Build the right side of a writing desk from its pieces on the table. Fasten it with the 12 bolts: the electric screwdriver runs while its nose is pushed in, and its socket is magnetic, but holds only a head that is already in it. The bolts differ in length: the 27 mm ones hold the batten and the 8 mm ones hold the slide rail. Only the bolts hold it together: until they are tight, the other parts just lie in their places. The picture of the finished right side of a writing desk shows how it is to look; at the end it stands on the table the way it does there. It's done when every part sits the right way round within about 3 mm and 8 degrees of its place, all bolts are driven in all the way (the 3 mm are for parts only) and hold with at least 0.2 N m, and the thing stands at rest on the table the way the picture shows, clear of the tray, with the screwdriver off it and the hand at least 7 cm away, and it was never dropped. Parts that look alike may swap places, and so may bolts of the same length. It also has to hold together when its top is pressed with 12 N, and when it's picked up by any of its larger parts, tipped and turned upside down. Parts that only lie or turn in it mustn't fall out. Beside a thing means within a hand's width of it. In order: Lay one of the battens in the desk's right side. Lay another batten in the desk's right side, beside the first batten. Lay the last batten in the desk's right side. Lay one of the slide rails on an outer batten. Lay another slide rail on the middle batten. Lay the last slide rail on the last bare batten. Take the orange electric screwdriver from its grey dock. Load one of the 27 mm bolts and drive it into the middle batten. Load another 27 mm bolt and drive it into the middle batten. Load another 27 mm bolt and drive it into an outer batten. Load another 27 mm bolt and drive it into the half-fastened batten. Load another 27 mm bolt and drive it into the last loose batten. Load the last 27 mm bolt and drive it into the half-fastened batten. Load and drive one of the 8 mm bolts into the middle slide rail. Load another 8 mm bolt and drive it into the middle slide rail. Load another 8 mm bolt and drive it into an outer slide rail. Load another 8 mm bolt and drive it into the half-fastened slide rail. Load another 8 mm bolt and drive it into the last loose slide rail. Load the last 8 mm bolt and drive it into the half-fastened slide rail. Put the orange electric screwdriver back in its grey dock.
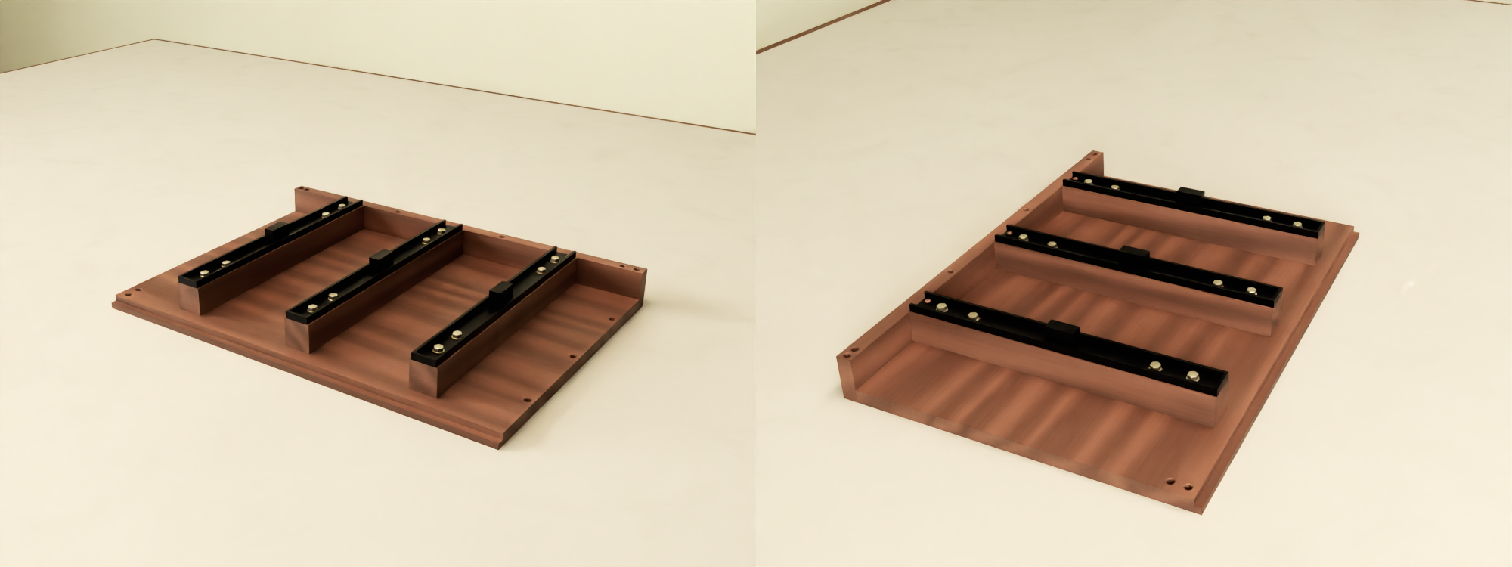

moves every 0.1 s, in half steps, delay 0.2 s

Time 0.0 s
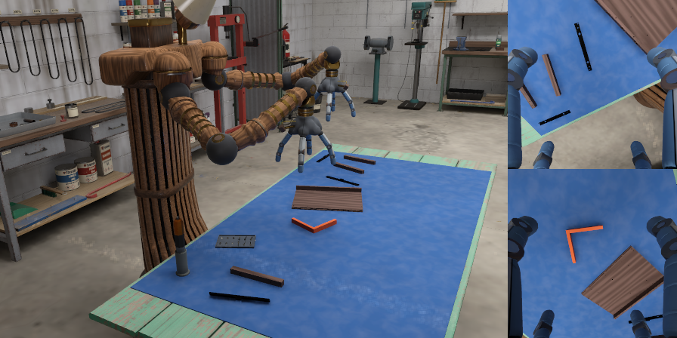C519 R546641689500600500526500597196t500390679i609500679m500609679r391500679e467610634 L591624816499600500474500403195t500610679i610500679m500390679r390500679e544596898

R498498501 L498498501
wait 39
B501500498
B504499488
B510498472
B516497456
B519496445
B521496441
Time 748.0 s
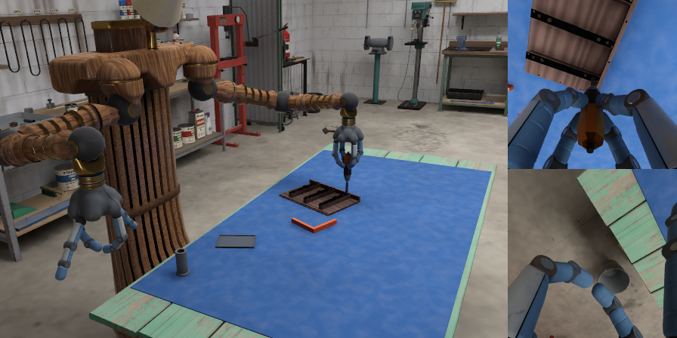C519 R399639512500600500594500465006t500487663i636500666m500513663r354500657e318586575 L600667747500600496475504597024t500520679i522500678m501476679r480499678e532611828

Lt503472482m499539473
Lt503472482
Lt503472482r527501483
Lt503472482
L504502510494500503500t503472482
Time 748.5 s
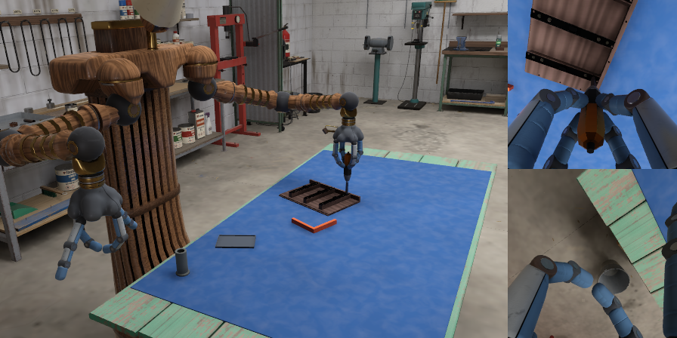C519 R399639512500600500594500465006t500487663i636500666m500513663r354500657e318586575 L600667747501600496475504597024t500521679i522500678m501476679r479499678e532611828

L508496517487500507500t503472482
L506498516t503472482
L501500507t503472482
L493498495506500497500t503472482
L488494487510500493500t503472482m499539472
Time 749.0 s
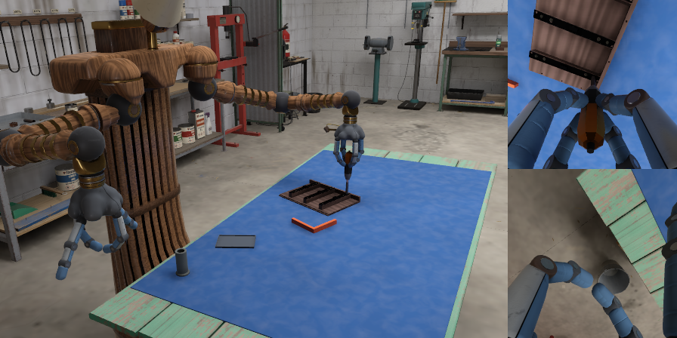C519 R399639512500600500594500465006t500487663i636500666m500513663r354500657e318586575 L601666749498599490475509596024t500521679i522500678m500476679r479499678e531612830

L491490490509500495500t503472482
L496484498t503472482
L498472504t503472482
L498468504t503472482
L500478503t503472482
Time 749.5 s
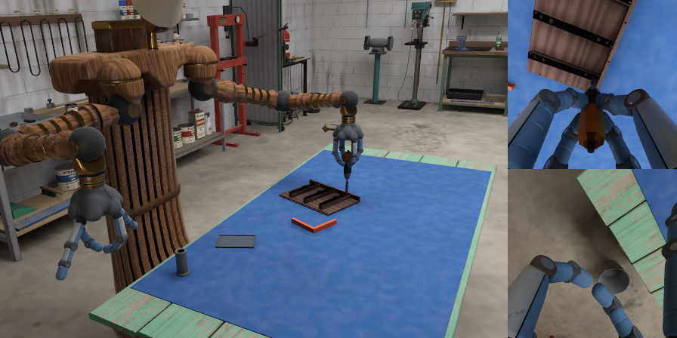C519 R399639512500600500594500465006t500487663i636500666m500513663r354500657e317586575 L600664747500600496475504597024t500521679i521500678m500477679r479500678e532610828

L499492501t503472482
Lt503472482
Lt503472482
Lt503472482
Lt503472482
L499496501t503472482
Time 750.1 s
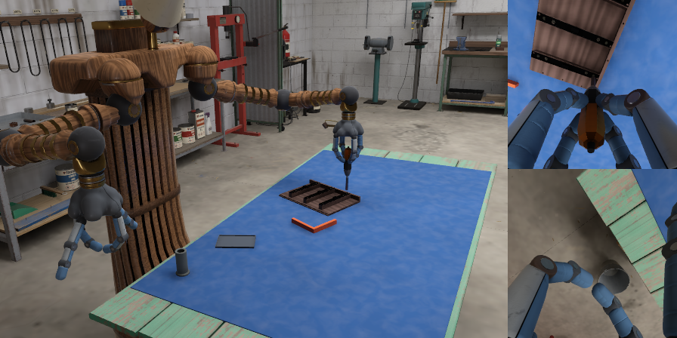C519 R399639512500600500594500465006t500487663i636500666m500513663r354500657e317586575 L600661747500600496475504597024t500521679i521500678m500477679r479500678e533608829

Lt503472482
Lt503472482
Lt503472482i471501482r527500483
Lt503472482
Lt503472482
Lt503472482
Lt503472482
Lt503472482
Lt503472482
Lt503472482
Lt503472482
Lt503472482
Lt503472482
Lt503472482
Lt503472482
Lt503472482
Lt503472482r527499483
Lt503472482
Lt503472482i471502482
Lt503472482
Lt503472482
Lt503472482
Lt503472482
Lt503472482
Lt503472482
Lt503472482m500539473
Lt503472482
Lt503472482
Lt503472482i471501482r527500483
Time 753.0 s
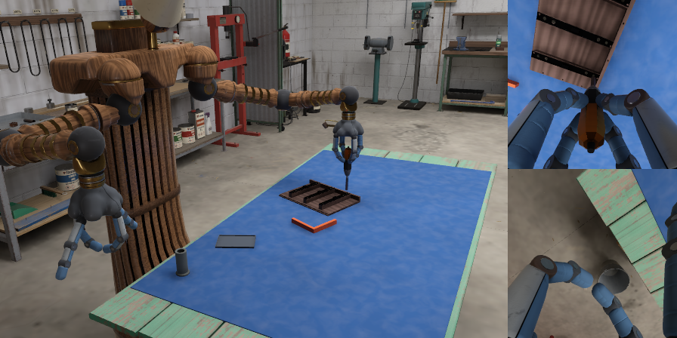C519 R399639512500600500594500465006t500487663i636500666m500513663r354500657e317586576 L600661747500600496475504597024t500521679i521500678m500477679r479500678e533608828

Lt503472482
Lt503472482
Lt503472482
Lt503472482
Lt503472482
Lt503472482
Lt503472482
Lt503472482
Lt503472482
Lt503472482
Lt503472482
Lt503472482
Lt503472482
Lt503472482
Lt503472482
Lt503472482
Lt503472482
Lt503472482
Lt503472482
Lt503472482
Lt503472482
Lt503472482
Lt503472482
Lt503472482
Lt503472482
Lt503472482
Lt503472482
Lt503472483
Lt503472483
Lt503472482
Lt503472482
Lt503472482
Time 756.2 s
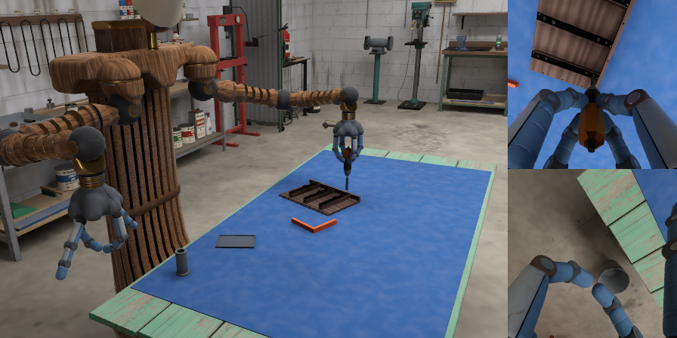C519 R399639512500600500594500465006t500487663i636500666m500513663r354500657e317586576 L600661747500600496475504597025t500521679i521500678m500477679r479500678e533608828

Lt503472482
Lt503472482
Lt503472482
Lt503472482
Lt503472482
Lt503472482
Lt503472482
Lt503472482
Lt503472482
Lt503472482
Lt503472482
Lt503472482
Lt503472482
Lt503472482
Lt503472482
Lt503472482
Lt503472482
Lt503472482
Lt503472482
Lt503472482
Lt503472482
Lt503472482
Lt503472482
Lt503472482
Lt503472482
Lt503472482
Lt503472482
Lt503472482
Lt503472482
Lt503472482
Lt503472482
Lt503472482
Lt503472482
Lt503472482
Lt503472482
Lt503472482
Lt503472482
Lt503472482
L498488504t503472482
L495476507t503472482e503484503
L484474521t503472482
L472476537t503472482e483480538
L463482545t503472482e477464549
L458484546500500500500t503472482
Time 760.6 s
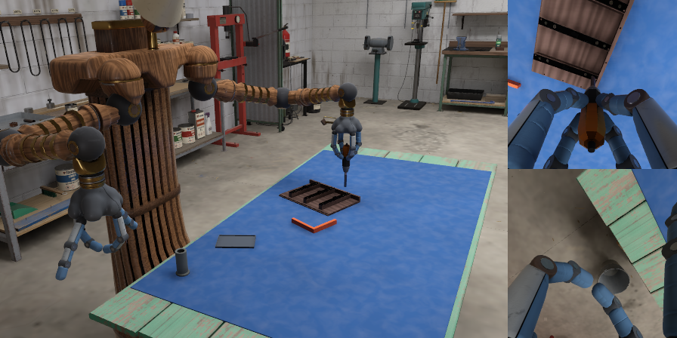C519 R399639512500600500594500465006t500487663i636500666m500513663r354500657e317586576 L598657749501600496475504597025t500521679i521500678m500477679r479500678e532606831

L458484546t503472482e470488544
L461486547t503472482
L470486538501500501500t503472482
L478490526t503472482
L487494515t503472482
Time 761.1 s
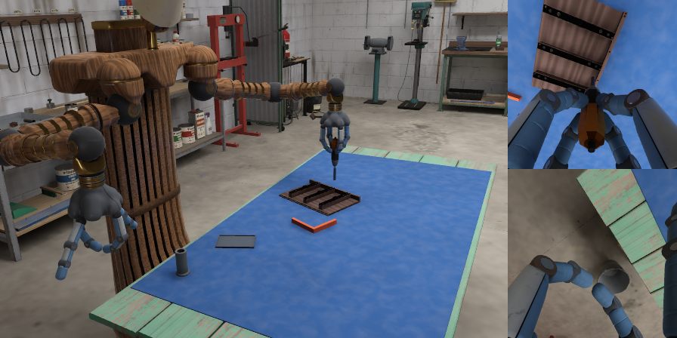C519 R399639512500600500594500465006t500487663i636500666m500513663r354500657e317586576 L587653762501600496475504597025t500521679i521500678m500477679r479500678e523602845

L494496505500500500500t503472482
L499498501t503472482
Lt503472482
Lt503472482
Lt503472482
Lt503472482
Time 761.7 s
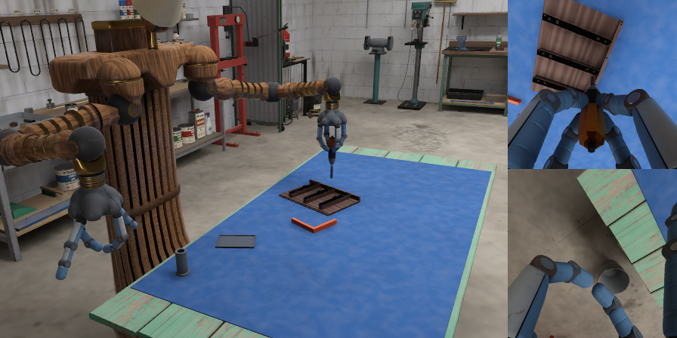C519 R399639512500600500594500465006t500487663i636500666m500513663r354500657e318586575 L585653764501600497475504597025t500521679i521500678m500477679r479500678e521602848

Lt503472482
Lt503472482
Lt503472482
Lt503472482
Lt503472482
Lt503472482
Lt503472482
Lt503472482
Lt503472482
Lt503472482
Lt503472482
Lt503472482
Lt503472482
Lt503472482
Lt503472482
Lt503472482
Lt503472482
Lt503472482
Lt503472482
Lt503472482
Lt503472482
Lt503472482
Lt503472482
Lt503472482
Lt503472482
Lt503472482
Lt503472482
Lt503472482
Lt503472482
Lt503471482
Lt503471482m499538474
Lt503472482
Lt503472482
Lt503472482
Lt503472482
Lt503472482
Lt503472482
Lt503471482
Lt503471482
Lt503472482
Lt503472482
Lt503472482m500538474
Lt503471482
Lt503471482
Lt503472482
Lt503472482
Lt503472482
Lt503471482
Lt503471482
Lt503471482
Lt503472481
Lt503472481
Lt503472482
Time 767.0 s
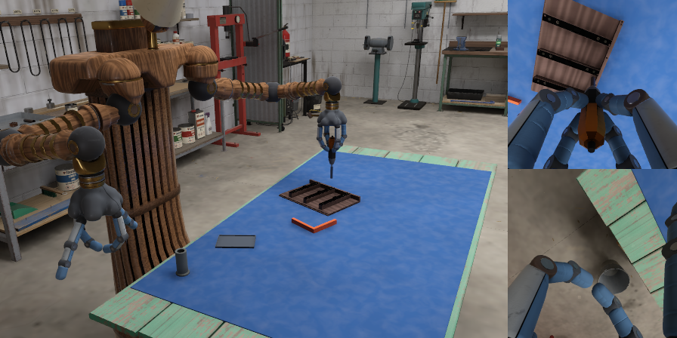C519 R399639512500600500594500465006t500487663i636500666m500513663r354500657e318586575 L585653764501600497475504597024t500521679i521500678m500477679r479500678e521602848

Lt503472482
Lt503472482
Lt503472482
Lt503472482
Lt503472482
Lt503472482
Lt503472482
Lt503472482
Lt503472482
Lt503472482
Lt503472482
Lt503472482
Lt503472482
Lt503472482
Lt503472482
Lt503472482
Lt503472482
Lt503472482
Lt503472482
L497498503t503472482
L497506503t503472482
L498516504t503472482
L498526504t503472482
L500532503501500501500t503472482
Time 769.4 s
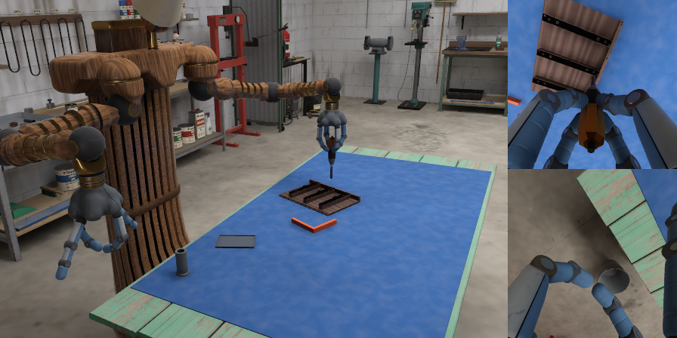C519 R399639512500600500594500465006t500487663i636500666m500513663r354500657e318586575 L585653764501600497475504597024t500521679i521500678m500477679r479500678e520602848

L501532501t503472482e503510494
L500528500t503472482
L499520501t503472482
L497512503t503472482
Lt503472482
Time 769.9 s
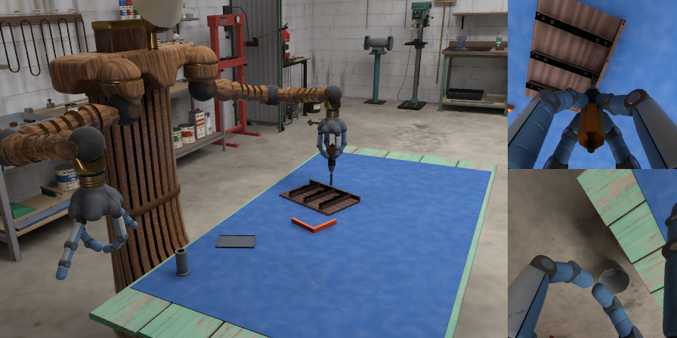C519 R399639512500600500594500465006t500487663i636500666m500513663r354500657e318587575 L585662765500600497475503597024t500521679i521500678m500477679r479500678e520606847

Lt503472482
Lt503472482
Lt503472482
Lt503472482
Lt503472482
Lt503472482
Lt503472482
Lt503472482
Lt503472482
Lt503472482
Lt503472482
Lt503472482
Lt503472482
Lt503472482
Lt503472482
Lt503472482
Lt503472482
Lt503472482
Lt503472482
Lt503472482
Lt503472482
Lt503472482
Lt503472482
Lt503472482
Lt503472482
Lt503472482
Lt503472482
Lt503472482
Lt503472482
Lt503472482
Lt503472482
Lt503472482
Lt503472482
Lt503472482
Lt503472482
Lt503472482
Lt503472482
Lt503472482r527499483
Lt503472482
Lt504472482
Lt504472482
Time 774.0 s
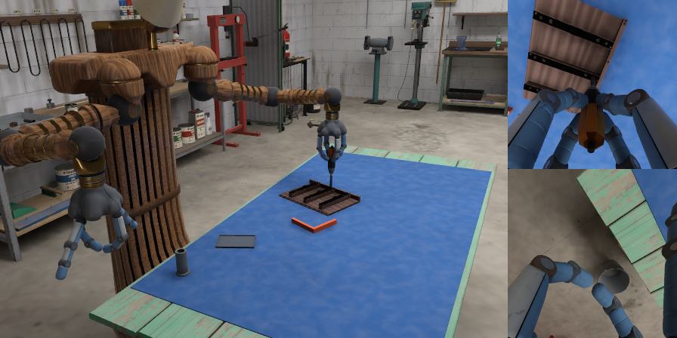C519 R399639512500600500594500465006t500487663i636500666m500513663r354500657e318586575 L585664765500600497475503597024t500521679i521500678m500477679r479500678e519608847

Lt504472482
Lt504472482
Lt504472482
Lt504472482r527500483
Lt504472482
Lt504472482
Lt504472482
Lt504472482
Lt504472482
Lt504472482
Lt504472482
Lt504472482
Lt504472482
Lt504472482
Lt504472482
Lt504472482
L500498503t504472482
Lt504472482
L499500501t504472482
Lt504472482
L499500501t504472482
Lt504472482
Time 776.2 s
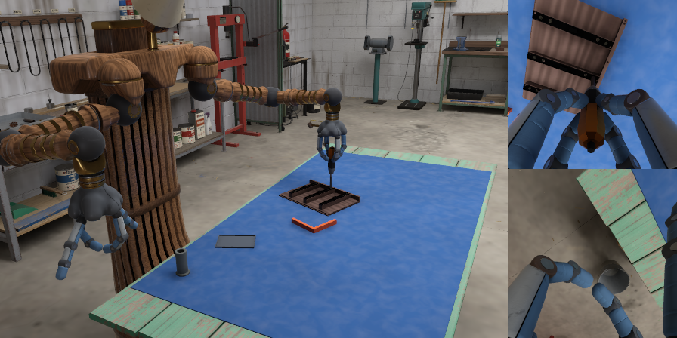C519 R399639512500600500594500465006t500487663i636500666m500513663r354500657e318586575 L585665765500600497475503597024t500521679i521500678m500477679r479500678e519608847

L500500503t504472482
Lt504472482
Lt504472482
L499498501t504472482
Lt504472482m499538474
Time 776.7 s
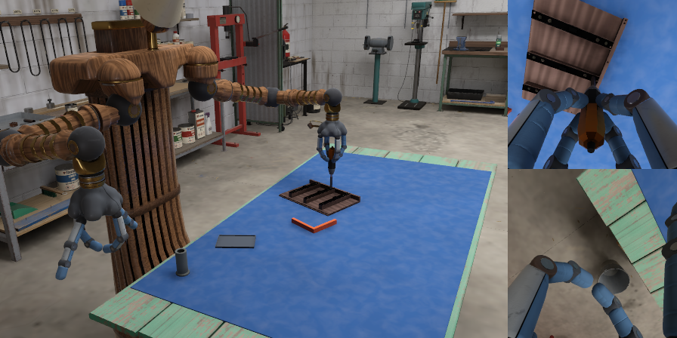C519 R399639512500600500594500465006t500487663i636500666m500513663r354500657e318586575 L585665765500600497475503597024t500521679i521500678m500477679r479500678e519608847

Lt504472482
Lt504472482
Lt504472482
Lt504472482
Lt504472482
